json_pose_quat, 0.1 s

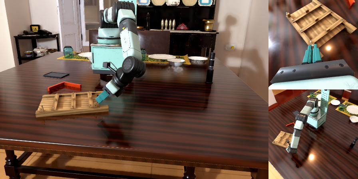R 540 50 63, -15 -69 -71, -99 16 5, 6. Camera 1436 313 429, -94 -12 -33, -13 99 1
{"arm": {"position": [0.540, 0.050, 0.063], "rotation": [0.307, 0.606, -0.697, 0.228], "gripper": 0.006}}

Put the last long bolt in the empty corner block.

{"arm": {"position": [0.539, 0.045, 0.062], "gripper": 0.000}}
